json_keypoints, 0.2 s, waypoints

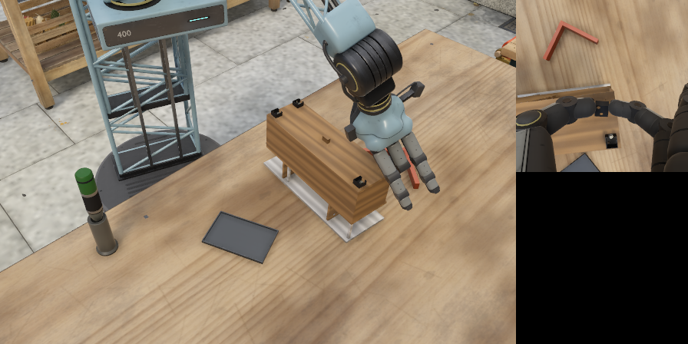R 807 338 956, -7 36 -93, 100 4 -6, 16, tips 0 -20 158, 30 117 164, 0 19 159, -30 116 164. Base. Camera 1377 -184 1638, -65 28 -71, 39 92 0
{"arm": {"points": [814.6, 295.3, 1068.0, 788.6, 337.4, 957.2, 824.4, 339.0, 955.3], "thumb": [0.0, -20.2, 157.5], "index": [30.3, 117.1, 163.6], "middle": [0.0, 19.0, 159.4], "ring": [-30.3, 115.8, 163.7]}, "base": [0.0, 0.0, 0.000]}

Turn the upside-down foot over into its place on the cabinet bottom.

{"arm": {"points": [819.5, 272.5, 1060.3, 787.3, 331.2, 959.2, 821.1, 334.8, 956.4], "thumb": [0.0, -19.9, 156.9], "index": [30.3, 120.0, 160.6], "middle": [0.0, 17.5, 158.7], "ring": [-30.3, 115.8, 164.6]}, "base": [0.0, 0.1, 0.000]}
